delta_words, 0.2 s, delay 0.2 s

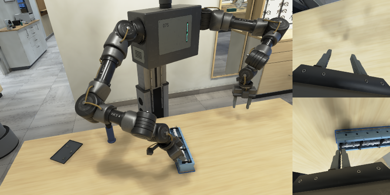R 114 651 579, 50 85 17, -30 -1 95, 6. L 505 628 913, 0 100 0, 97 0 -25, 60. Base. Camera 744, -3 51 86, 100 7 0

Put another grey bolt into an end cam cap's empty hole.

R down 2 tipaway 0 close 6 B500500500
